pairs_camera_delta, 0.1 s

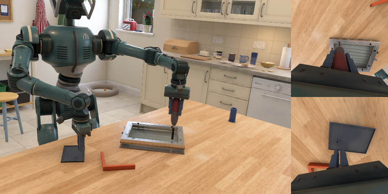R -279 219 1217, -7 96 28, -52 -27 81, 6. L 136 70 1293, -7 96 27, -96 -14 23, 35. Base. Camera 614, 7 -96 -28

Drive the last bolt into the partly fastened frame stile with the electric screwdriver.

R: position x=+0 y=-1 z=+0 rotation rx=+0.6 ry=-7.9 rz=-2.3 grip=+2 | L: position x=+0 y=-1 z=+0 grip=-34
